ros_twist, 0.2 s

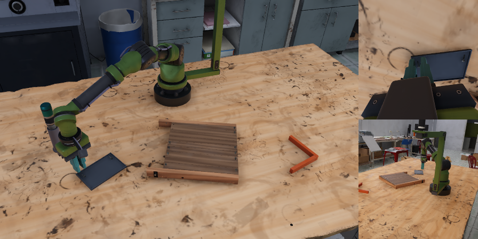R 353 -436 39, 0 0 -100, -52 86 0, 13. Camera 1163 -335 857, -74 23 -64, 30 95 0

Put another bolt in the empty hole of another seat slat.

twist: {linear: {x: 0.017, y: 0.006, z: -0.010}, angular: {x: -0.10, y: -0.02, z: -0.04}}
gripper: {position: 0.010}
